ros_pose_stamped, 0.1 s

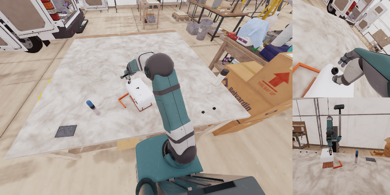R 675 207 236, 0 0 -100, 96 29 0, 40, tips 15 19 125, 24 74 125, 6 74 125. Base. Camera 13 161 846, 59 -10 -80, -17 -99 0
pose: {position: {x: 0.6746, y: 0.2072, z: 0.2356}, orientation: {x: 0.594, y: 0.804, z: 0.002, w: 0.000}}
gripper: {position: 0.0397}
thumb: {thumb_x: 0.0154, thumb_y: 0.0194, thumb_z: 0.1247}
index: {index_x: 0.0236, index_y: 0.0741, index_z: 0.1252}
middle: {middle_x: 0.0063, middle_y: 0.0742, middle_z: 0.1253}
base: {forward: 0.0000, left: 0.0000, turn_left: 0.000}

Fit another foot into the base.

pose: {position: {x: 0.6752, y: 0.2042, z: 0.2345}, orientation: {x: 0.594, y: 0.804, z: 0.002, w: 0.000}}
gripper: {position: 0.0399}
thumb: {thumb_x: 0.0153, thumb_y: 0.0195, thumb_z: 0.1247}
index: {index_x: 0.0235, index_y: 0.0735, index_z: 0.1251}
middle: {middle_x: 0.0063, middle_y: 0.0743, middle_z: 0.1252}
